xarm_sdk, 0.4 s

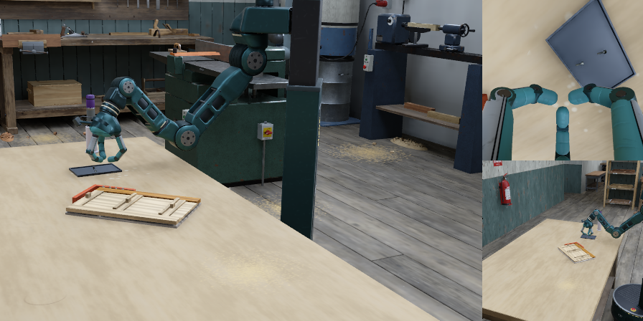R 484 306 51, 7 -4 -100, -46 -89 0, 19, tips 0 -17 136, 15 9 136, -16 9 137. Base. Camera -239 2198 593, 14 -96 -26, -99 -16 3
arm.set_servo_cartesian([483.8, 306.3, 50.8, 179.7, -4.6, -27.6])
arm.set_gripper_position(107)
arm.move_thumb(0.0, -17.0, 136.1)
arm.move_index(15.5, 8.9, 136.5)
arm.move_middle(-15.6, 9.0, 137.0)
base.move(0.0, 0.0, 0.0)

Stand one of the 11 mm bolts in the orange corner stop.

arm.set_servo_cartesian([511.7, 258.7, 50.0, 179.9, -0.8, -42.9])
arm.move_thumb(0.0, -17.5, 136.2)
arm.move_index(15.4, 9.3, 136.4)
arm.move_middle(-15.9, 9.6, 136.5)
